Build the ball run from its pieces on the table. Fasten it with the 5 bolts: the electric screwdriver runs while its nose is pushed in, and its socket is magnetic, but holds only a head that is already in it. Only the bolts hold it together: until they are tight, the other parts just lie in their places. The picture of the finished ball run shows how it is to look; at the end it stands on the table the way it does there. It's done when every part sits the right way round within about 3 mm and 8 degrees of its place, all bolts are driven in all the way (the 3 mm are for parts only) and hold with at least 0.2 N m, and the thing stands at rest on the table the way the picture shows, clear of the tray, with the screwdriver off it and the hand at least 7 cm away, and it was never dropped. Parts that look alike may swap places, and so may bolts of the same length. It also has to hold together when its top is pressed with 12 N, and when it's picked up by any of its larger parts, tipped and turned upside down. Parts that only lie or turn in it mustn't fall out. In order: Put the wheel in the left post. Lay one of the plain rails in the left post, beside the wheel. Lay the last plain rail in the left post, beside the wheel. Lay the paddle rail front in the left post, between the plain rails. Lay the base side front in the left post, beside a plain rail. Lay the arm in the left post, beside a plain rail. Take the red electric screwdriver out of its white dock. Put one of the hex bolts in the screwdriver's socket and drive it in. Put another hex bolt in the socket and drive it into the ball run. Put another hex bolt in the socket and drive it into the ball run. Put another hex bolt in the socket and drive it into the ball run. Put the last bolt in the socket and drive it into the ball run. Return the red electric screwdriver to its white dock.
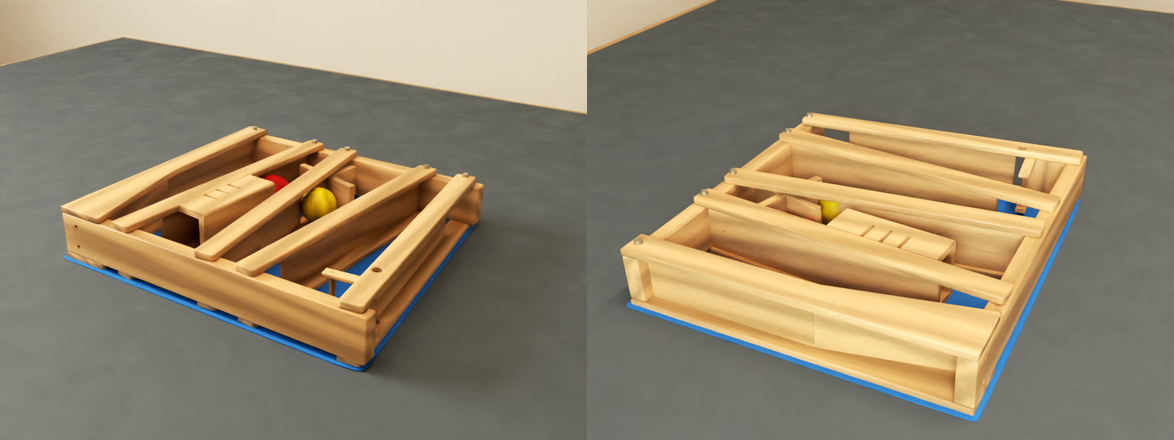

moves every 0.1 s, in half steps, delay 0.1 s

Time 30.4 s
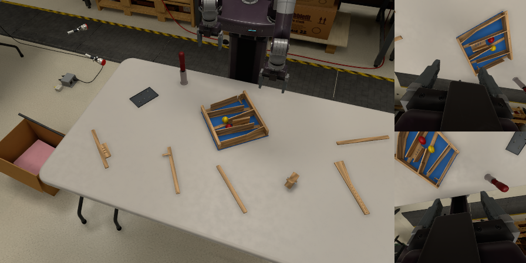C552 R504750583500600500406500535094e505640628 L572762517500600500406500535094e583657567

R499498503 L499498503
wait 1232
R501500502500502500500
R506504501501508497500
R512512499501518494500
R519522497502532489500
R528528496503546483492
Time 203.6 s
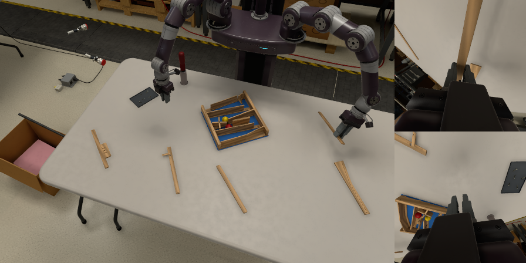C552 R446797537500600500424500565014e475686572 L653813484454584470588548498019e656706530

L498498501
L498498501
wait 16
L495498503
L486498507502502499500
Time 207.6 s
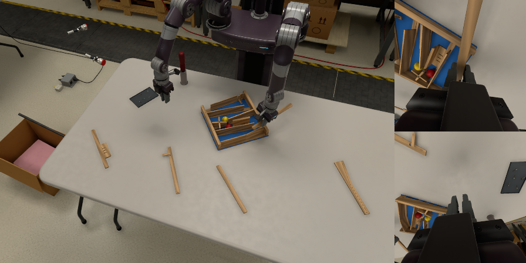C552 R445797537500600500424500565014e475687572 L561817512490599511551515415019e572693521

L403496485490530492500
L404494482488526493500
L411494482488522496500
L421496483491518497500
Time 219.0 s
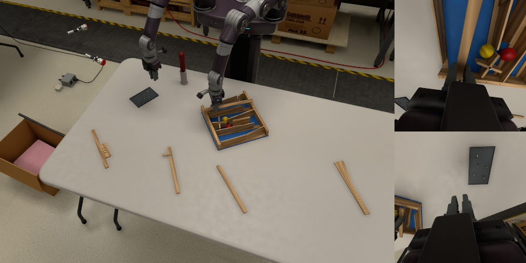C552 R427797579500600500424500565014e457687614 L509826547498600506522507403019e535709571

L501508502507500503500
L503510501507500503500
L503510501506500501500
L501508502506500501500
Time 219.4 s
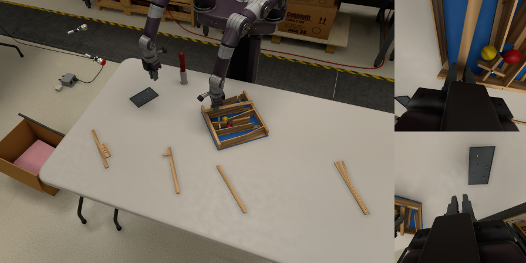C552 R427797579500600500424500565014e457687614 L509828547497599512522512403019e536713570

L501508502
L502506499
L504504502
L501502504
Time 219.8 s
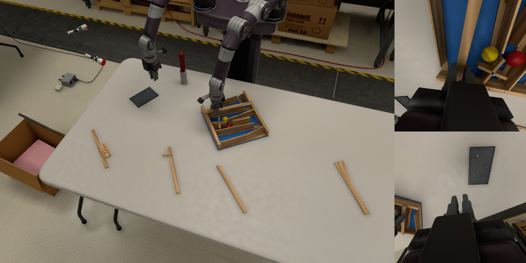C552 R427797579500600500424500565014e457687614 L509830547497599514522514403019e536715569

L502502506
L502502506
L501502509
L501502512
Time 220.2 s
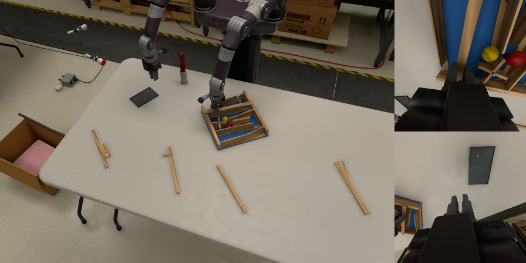C552 R428797579500600500424500565014e457687614 L508830547496599513522514403019e536715570

L501502509496502498500
L502504506491500497500
L503502505489500498500
L503500505491500497500
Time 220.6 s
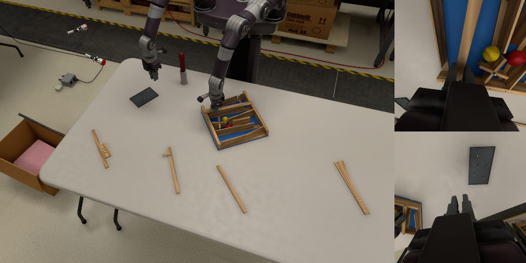C552 R428797579500600500424500565014e457687614 L508830548497600508522508403019e534713571

L503500505491500497500
L505500504491500497500
L506500501
L504500499497500499500
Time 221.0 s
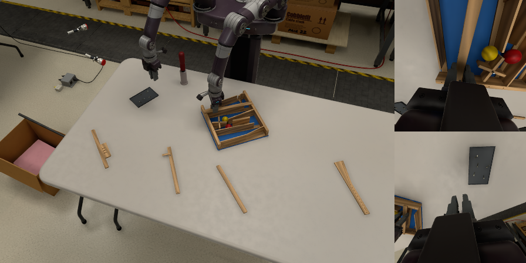C552 R427797579500600500424500565014e457687614 L508830548499600500522500402019e533712573

hold
hold
hold
hold
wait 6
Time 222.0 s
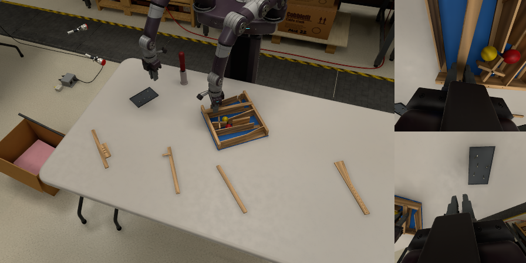C552 R427797579500600500424500565014e457687614 L509830548499600500522500402019e533712573

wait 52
L503500501500500500515
L503500501500500500514
hold
hold
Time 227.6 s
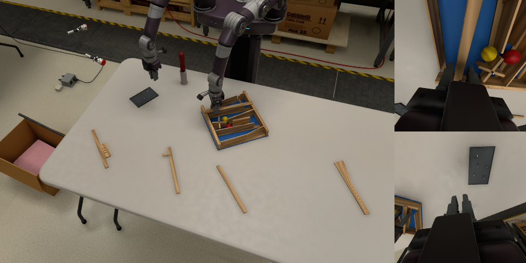C552 R427797579500600500424500565014e457687614 L509830548499600500522500402033e533712573

hold
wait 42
R508498497500498500500 L503496501
R515498490497494499500 L503490501
R528500477496486501500 L503480501
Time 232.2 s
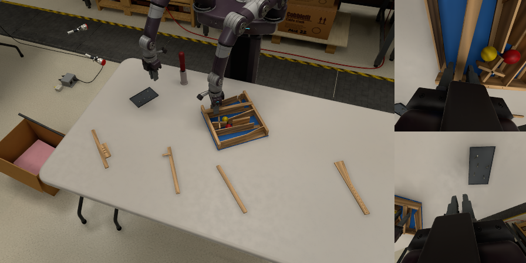C552 R428797579501600500424501564014e458687614 L509830548499600500522500402033e533711573

R543502464493478500504 L504468502
R557504452491472501500 L513456498500506500500
R567504441490468499510 L524450493500516500500
R575504436488466501500 L543450488500526500500
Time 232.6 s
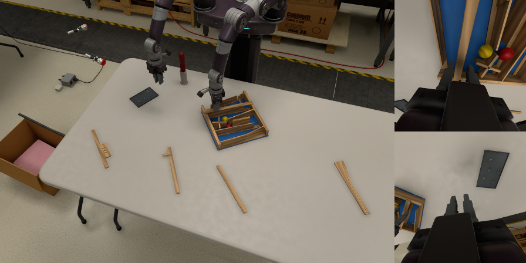C552 R438798570501600495413503550025e464687609 L510823547499600499518500402033e535702572

R578504436487464499508 L563456482502538499500
R579504438487462499500 L581464477502548499500
R579502438487462499506 L593472477499554498500
R579500438488464501500 L596474474499556498500
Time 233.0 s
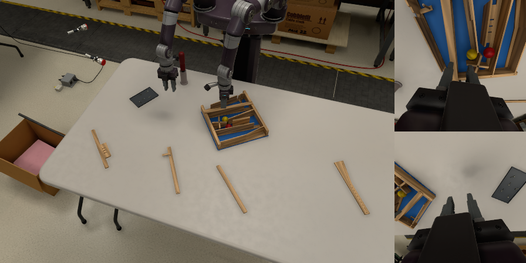C552 R454800556503599487403506524039e472689603 L525814543499600500488500401033e545692567

R580502437487466502500 L598474473501556497500
R582502438486466500500 L599474472501556497500
R581502441487466499500 L599476472500556500500
R581502441488466501500 L599476472500556500500
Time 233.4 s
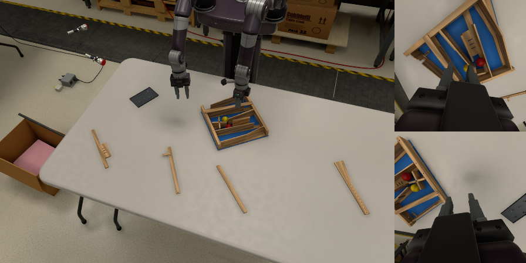C552 R469800543506598481400506501039e479692599 L543809538499600500453499412033e555688563

R583500440488466501504 L598476473501556497500
R583500440486468500500 L598474473501556497500
R580500444486470500500 L596476474499554498500
R574500448488472501497 L595474473499554498500
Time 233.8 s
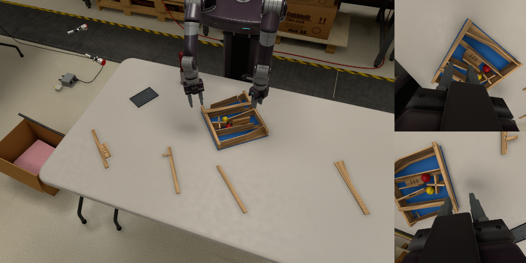C552 R487801530511596475403505476043e488697595 L564804531499600500421499439033e571683559

R562500456489476502500 L595474473501556497500
R545498467491482501500 L589476474501552497500
R530498480494488499500 L576480481499544498500
R515498490 L558484486499534498500
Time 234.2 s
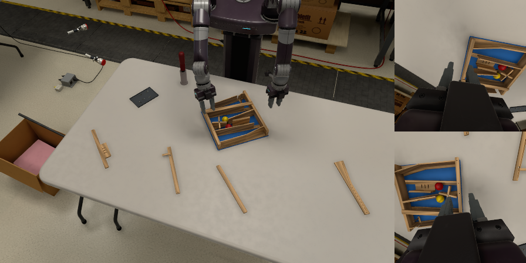C552 R502801520514595471410501457040e495703591 L586798525499600501402499479033e588680559

R505496497497498499500 L537488490499522498500
R500498500 L519494497501512497500
L507496500
hold
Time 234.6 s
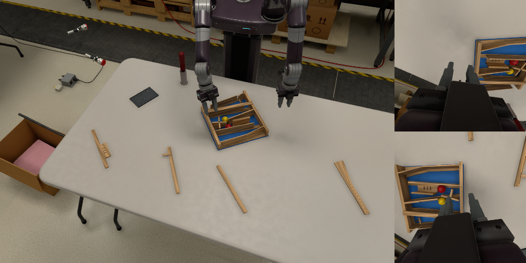C552 R503801518515594470410500456040e496704591 L593797523499600501400499494033e592680559

hold
hold
hold
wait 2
R499498503 B501496500
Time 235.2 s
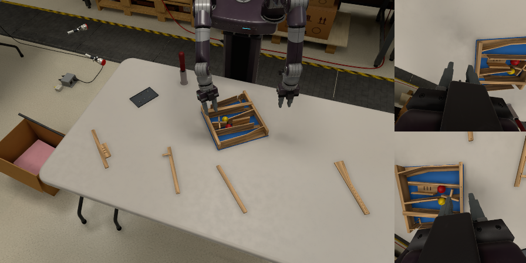C552 R503801518515594470410500456040e496704591 L593797523500600501400500494033e591680559

B504489500
B507481500
B509474500
B511466500
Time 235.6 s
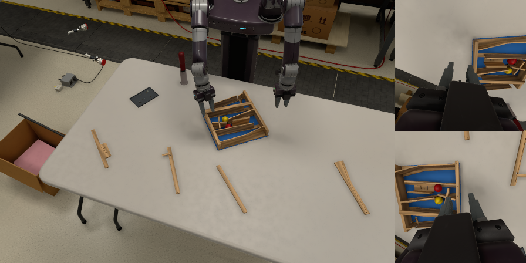C552 R497801518515594470410500456040e491704591 L588797523500600501400500494033e586680559

B513460500
B516454500
B518449500
B519443500
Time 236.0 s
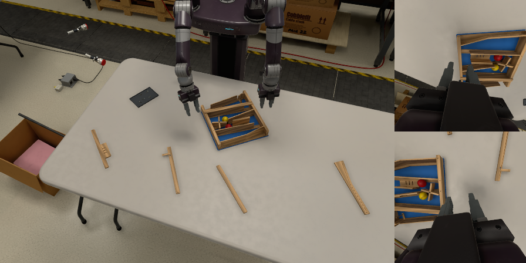C552 R475801518515594470410500456040e467704591 L565797523500600501400500494033e562680559

B520440500
B522436500
B522434500
B522434500
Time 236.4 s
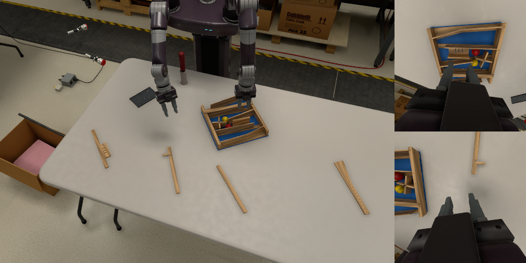C552 R445801518515594470410500456040e438704591 L535797523500600501400500494033e533680559

B523434500
B523434500
B522436500
B521439500
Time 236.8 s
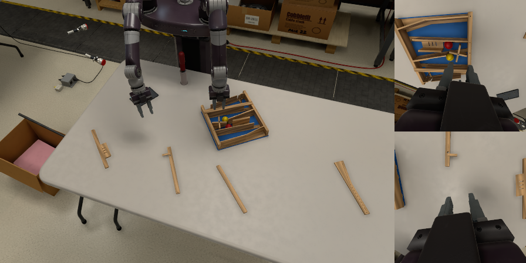C552 R419802518515594470410501456040e415704591 L509797522500600501400500494033e511680559

B520441500
B518445500
L501498502 B517451500
B515457500
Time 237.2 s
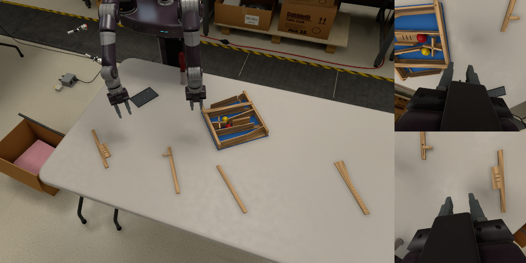C552 R392802518516594470410501456040e388704591 L482797523500600501400500494033e483680559

B512463500
B510470500
B508478500
B505485500
